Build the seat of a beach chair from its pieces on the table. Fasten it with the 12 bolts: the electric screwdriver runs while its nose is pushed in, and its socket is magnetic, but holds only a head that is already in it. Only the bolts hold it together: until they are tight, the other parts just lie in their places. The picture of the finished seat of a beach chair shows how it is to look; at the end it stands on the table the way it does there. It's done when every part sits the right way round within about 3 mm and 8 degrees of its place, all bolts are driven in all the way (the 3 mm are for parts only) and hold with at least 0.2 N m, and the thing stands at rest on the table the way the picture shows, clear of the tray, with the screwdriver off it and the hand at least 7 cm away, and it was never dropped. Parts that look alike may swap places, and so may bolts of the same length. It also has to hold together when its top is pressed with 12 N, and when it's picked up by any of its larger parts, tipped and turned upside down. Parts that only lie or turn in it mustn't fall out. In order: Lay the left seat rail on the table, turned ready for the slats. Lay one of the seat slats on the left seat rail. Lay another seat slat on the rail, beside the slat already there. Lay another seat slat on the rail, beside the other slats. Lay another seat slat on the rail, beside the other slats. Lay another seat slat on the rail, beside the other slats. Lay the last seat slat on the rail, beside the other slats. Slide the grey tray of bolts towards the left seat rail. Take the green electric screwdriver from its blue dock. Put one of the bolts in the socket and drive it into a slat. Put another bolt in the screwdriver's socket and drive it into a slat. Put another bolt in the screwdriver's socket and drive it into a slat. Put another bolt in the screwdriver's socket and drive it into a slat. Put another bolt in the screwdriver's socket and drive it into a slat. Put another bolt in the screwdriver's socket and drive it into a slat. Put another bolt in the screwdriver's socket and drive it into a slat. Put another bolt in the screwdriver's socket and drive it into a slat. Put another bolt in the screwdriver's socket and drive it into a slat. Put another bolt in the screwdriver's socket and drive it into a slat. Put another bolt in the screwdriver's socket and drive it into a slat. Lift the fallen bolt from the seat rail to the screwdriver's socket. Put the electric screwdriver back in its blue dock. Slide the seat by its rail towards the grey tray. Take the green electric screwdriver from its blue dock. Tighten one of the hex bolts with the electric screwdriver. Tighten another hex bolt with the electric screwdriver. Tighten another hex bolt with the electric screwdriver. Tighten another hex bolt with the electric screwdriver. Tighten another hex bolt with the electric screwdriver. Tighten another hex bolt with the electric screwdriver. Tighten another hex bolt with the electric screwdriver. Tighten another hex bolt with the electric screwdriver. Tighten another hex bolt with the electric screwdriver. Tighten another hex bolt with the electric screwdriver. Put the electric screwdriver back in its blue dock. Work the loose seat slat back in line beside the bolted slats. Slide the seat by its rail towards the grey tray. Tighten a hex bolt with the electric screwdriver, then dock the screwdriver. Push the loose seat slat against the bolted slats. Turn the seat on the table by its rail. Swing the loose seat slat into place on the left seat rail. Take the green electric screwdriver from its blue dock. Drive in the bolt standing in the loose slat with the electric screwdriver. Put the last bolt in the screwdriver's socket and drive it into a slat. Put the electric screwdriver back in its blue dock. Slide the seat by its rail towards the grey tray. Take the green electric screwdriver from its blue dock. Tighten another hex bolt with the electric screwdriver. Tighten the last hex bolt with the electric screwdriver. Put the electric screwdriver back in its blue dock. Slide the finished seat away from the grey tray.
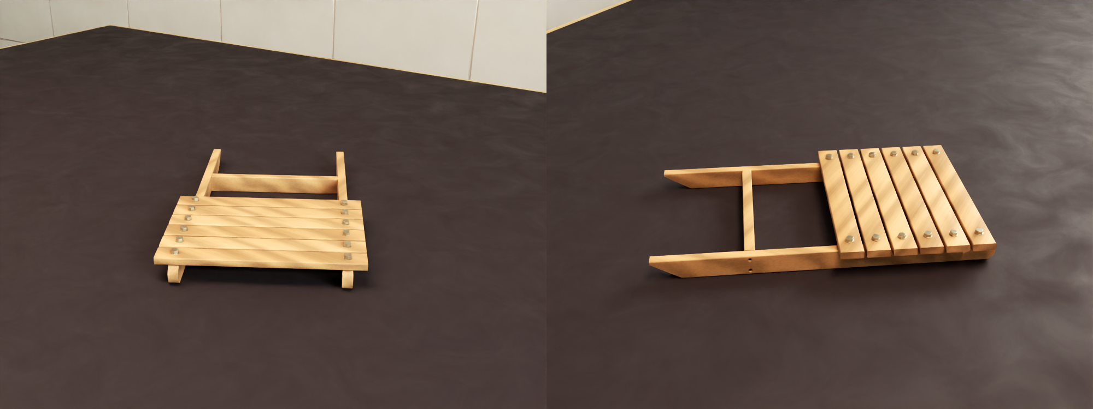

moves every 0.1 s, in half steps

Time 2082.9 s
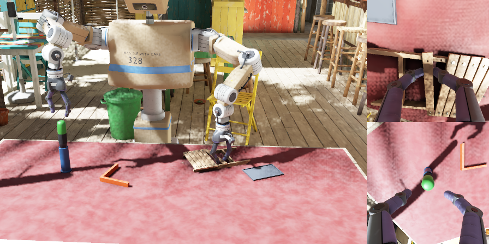C522 R376643623500600500584500446064t500459646i500540646e361561674 L544704637500600500412500452014t500517645i500486646e574601668

Lt500503500i500497500
Lt500504500i500496500
hold
Lt500501500i500496500
Lt500501500i500496500
Li500497501
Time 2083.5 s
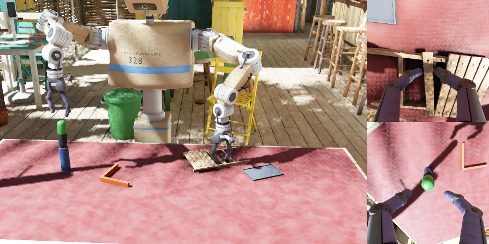C522 R376643623500600500584500446064t500459646i500540646e361561674 L544704637500600500412500452024t500521645i500481646e574601668

Lt500501501i500498501
Li500498501
L498490501i500499500
L499480503
L499472503
L499468505t500507500i500494500
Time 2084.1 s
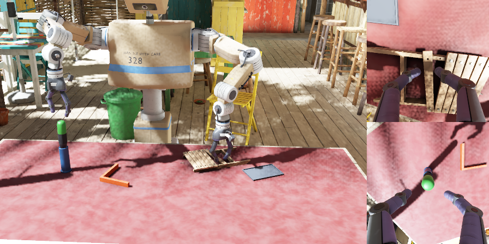C522 R376643623500600500584500446064t500459646i500540646e361561674 L544701637500600499412500452027t500522646i500478646e575599669

L490460510502502499500
L478458517501506497500t500507500i500493500
L460470530501508497500t500515500i500484500
L446488543501508497500t500507500i500493500
L440498548502510496500t500515500i500484500
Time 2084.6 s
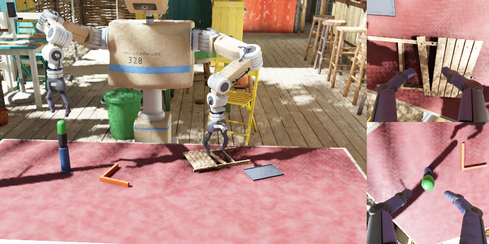C522 R376643623499600500584500446064t500459646i500540646e361561674 L536694643502600500410501456056t500537647i500465647e574596668

L440502548503510498500t500505500i500494500e461504476
L440504548503510498500t500515500i500484500
L440506548501510497500t500523500i500476500
L444512546501510497500t500526500i500471500
L451516540502508499500t500517500
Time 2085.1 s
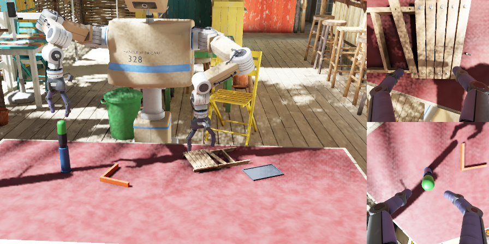C522 R376643623500600500584500446064t500459646i500540646e361561674 L521696655504600501406504465108t500563647i500438648e563599662

L470522524t500509499
L488522511500502500500t500506499
L499512503500502500500
Lt500501500
L499498503t500499500
